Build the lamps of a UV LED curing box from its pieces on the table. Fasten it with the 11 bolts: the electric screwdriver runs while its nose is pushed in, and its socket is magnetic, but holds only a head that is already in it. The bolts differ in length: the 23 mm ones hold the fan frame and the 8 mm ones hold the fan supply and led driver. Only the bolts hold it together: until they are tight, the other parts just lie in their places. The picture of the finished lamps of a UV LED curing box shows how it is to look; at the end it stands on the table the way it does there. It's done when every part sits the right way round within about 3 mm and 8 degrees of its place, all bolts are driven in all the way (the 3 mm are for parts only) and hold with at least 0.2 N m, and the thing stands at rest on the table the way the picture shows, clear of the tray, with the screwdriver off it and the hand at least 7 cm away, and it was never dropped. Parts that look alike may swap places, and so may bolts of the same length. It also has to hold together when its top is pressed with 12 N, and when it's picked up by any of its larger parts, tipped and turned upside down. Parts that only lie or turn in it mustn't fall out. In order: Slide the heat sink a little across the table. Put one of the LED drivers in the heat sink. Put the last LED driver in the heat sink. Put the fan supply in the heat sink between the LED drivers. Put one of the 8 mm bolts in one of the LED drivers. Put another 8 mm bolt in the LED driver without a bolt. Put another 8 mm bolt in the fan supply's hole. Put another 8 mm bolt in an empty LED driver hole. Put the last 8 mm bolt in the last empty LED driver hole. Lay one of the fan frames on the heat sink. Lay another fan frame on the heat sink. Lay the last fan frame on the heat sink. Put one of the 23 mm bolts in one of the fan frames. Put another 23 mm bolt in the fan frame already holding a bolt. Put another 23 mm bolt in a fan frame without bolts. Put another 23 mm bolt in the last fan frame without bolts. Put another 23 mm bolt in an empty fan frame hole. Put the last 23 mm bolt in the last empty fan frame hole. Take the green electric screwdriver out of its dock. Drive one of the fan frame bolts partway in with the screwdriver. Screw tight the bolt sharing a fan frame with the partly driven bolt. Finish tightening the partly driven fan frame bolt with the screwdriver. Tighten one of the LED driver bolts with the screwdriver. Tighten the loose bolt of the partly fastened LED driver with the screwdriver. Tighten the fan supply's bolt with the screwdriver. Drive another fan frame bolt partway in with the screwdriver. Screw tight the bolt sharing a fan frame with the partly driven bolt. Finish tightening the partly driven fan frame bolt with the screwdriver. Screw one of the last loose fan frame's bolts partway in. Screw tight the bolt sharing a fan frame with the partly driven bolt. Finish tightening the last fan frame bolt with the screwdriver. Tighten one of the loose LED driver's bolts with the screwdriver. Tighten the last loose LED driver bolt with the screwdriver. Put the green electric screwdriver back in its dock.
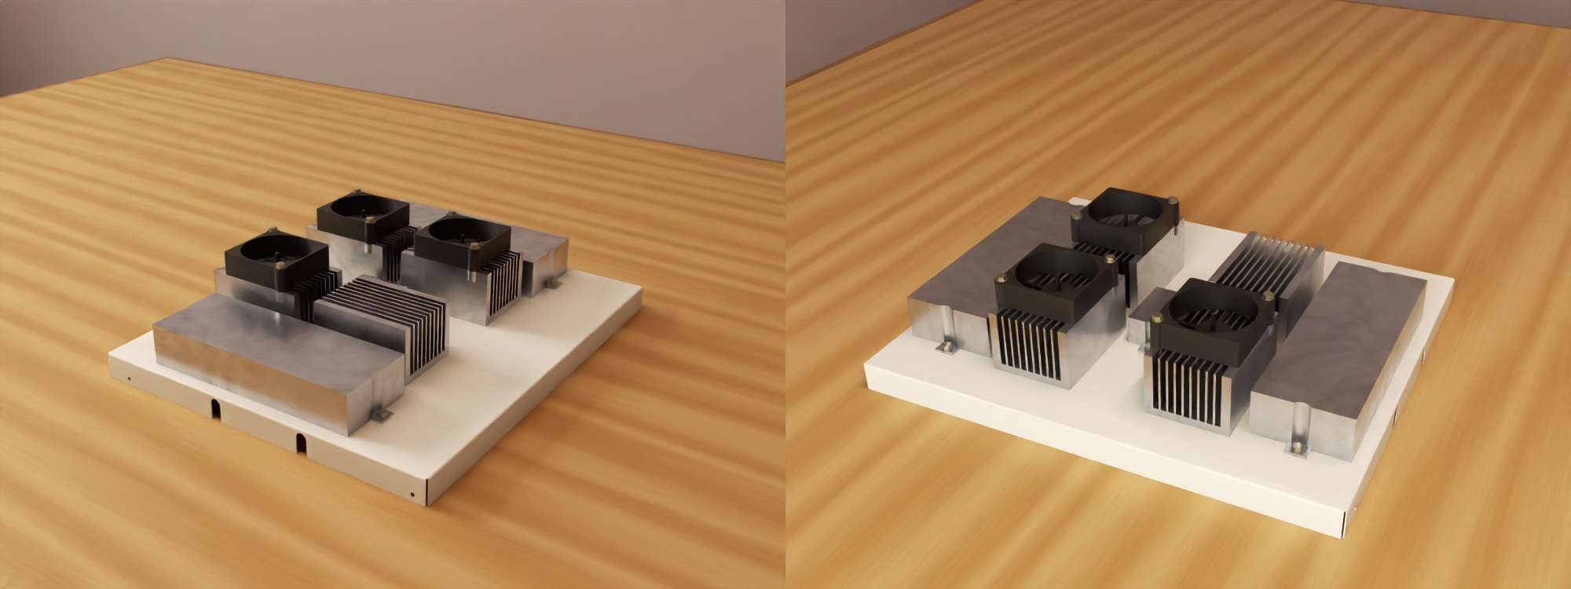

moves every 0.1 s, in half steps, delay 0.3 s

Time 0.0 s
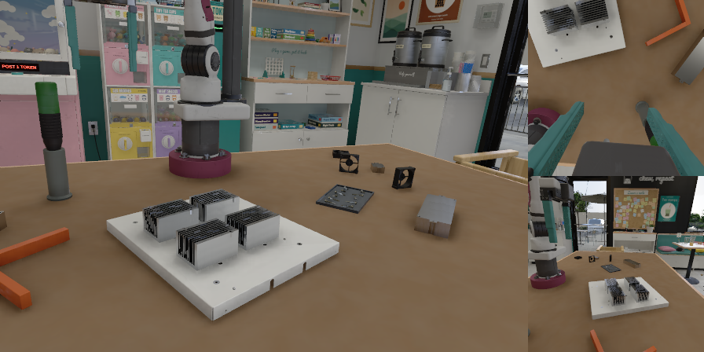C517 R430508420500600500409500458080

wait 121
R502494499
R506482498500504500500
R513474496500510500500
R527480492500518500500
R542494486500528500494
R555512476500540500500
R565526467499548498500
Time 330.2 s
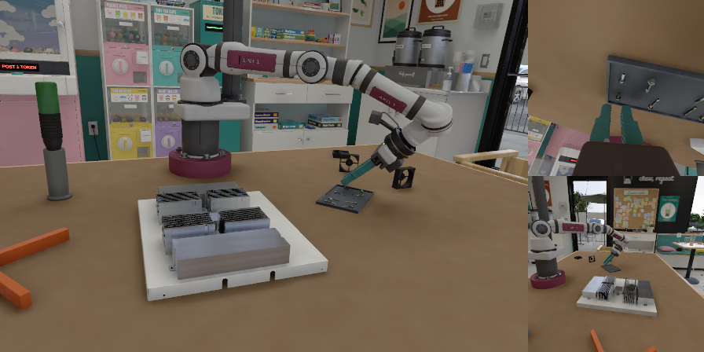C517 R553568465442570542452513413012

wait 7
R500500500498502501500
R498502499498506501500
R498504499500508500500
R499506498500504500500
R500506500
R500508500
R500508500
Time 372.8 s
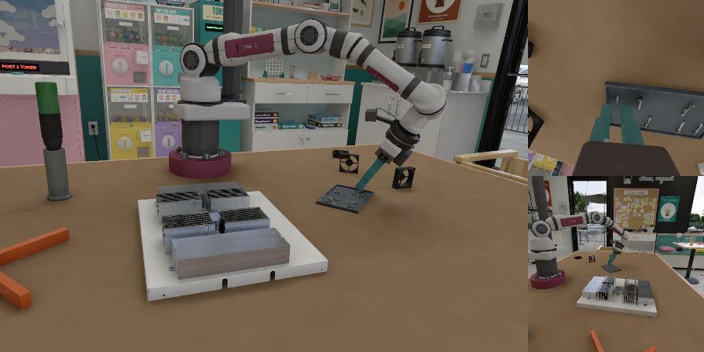C517 R562570460465586537444512418012

hold
R500502500
R500502500500500500488
hold
hold
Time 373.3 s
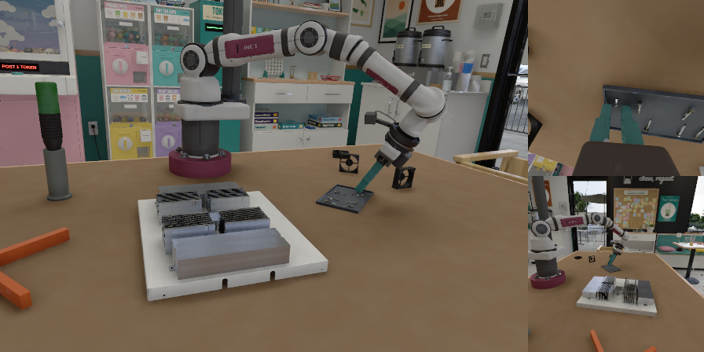C517 R562571460465586537444512418012

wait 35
R498490501500502500500
R496476501500504500500
R492470502498516499500
R490476503497532497500
R487484504498550499500
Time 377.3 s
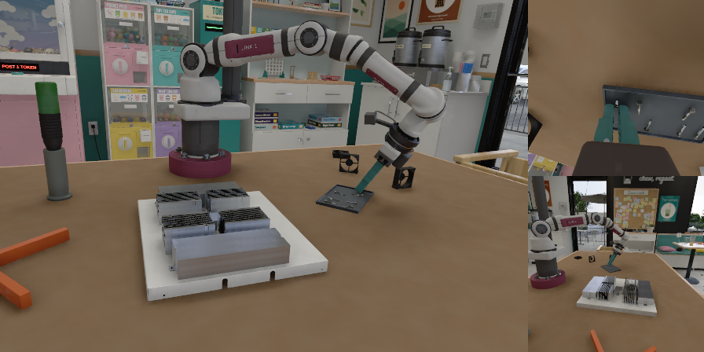C517 R562571460465586537444512418006

R487490504498562499500
R485496504500564500500
R483504505502558501500
R485512504504548501500
R488518503504538501500
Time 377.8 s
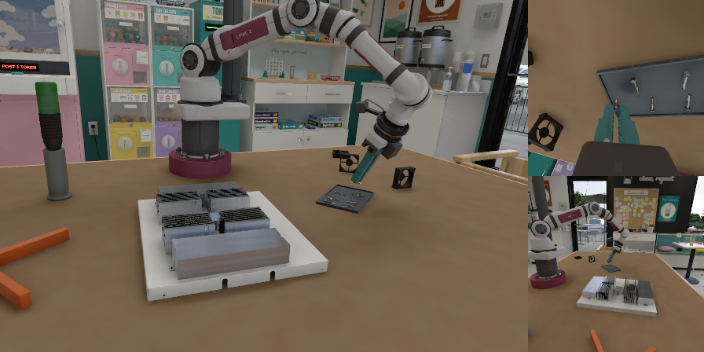C517 R559566462483588545417512446006

R494520502504524501500
R496518501
R498514501
R500510500
hold
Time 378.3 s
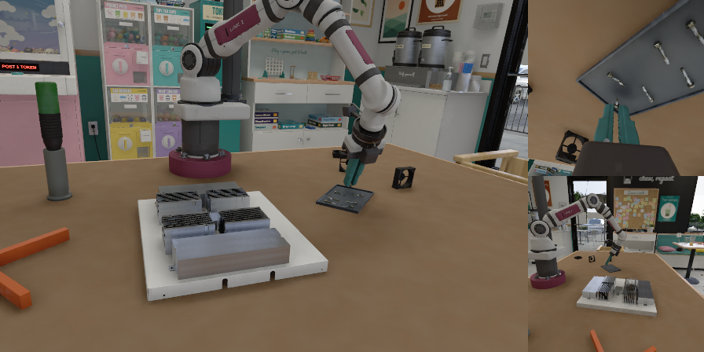C517 R556569463499586551403513477006

R500504500
hold
R500502500
hold
hold
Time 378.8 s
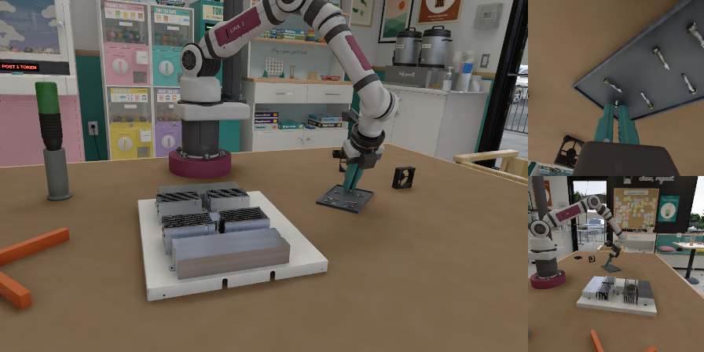C517 R556571463499586551403513478006

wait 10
R500502500500500500514
R500502500500500500506
hold
hold
R500496500
R500482500498498499500
R499468502495492497500
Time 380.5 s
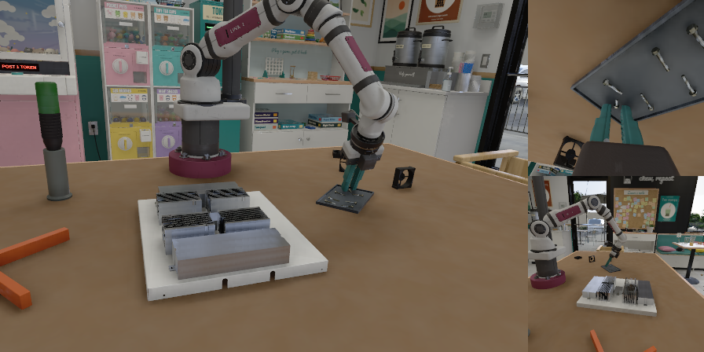C517 R556572463499586552403513478012

R496466501490476495500
R496472499485460490500
R496478499480446487500
R496482499475436486500
R498486499475428486500
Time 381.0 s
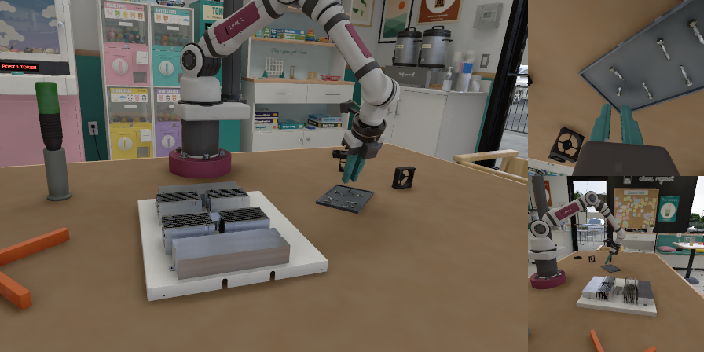C517 R555566463497588547407514466012

R498488499476426488500
R497492497474426491500
R499492496475426493500
R499494496476428496500
R499496496475428499500
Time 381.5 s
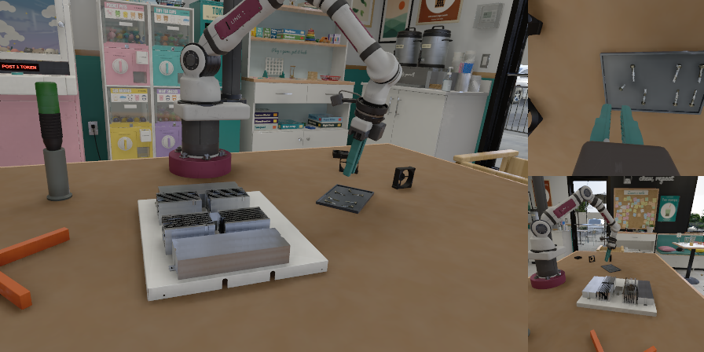C517 R554562462487597521445511417012

R501498496473428501500
R501498496474428503500
R499498498473428506500
R501498498471430508500
R501500498470432511500
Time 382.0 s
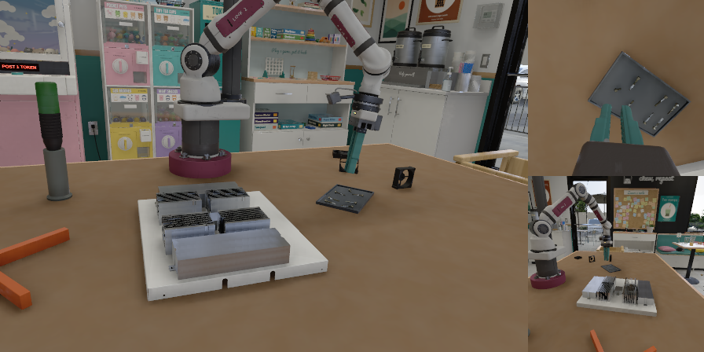C517 R554561460486598489508490401012

R503500497470434513500
R503500497467434516500
R501500498466436518500
R501500498462440519500
R501502498460442522500
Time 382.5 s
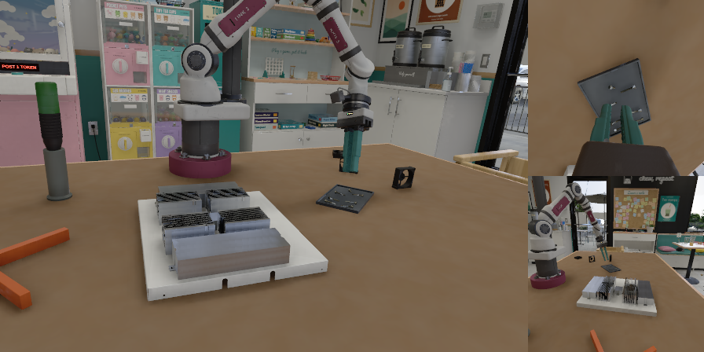C517 R556561459494590458565471429012

R503502497459444524500
R503504497457446525500
R506506498455452525500
R506508498457458525500
R504510499461464524500
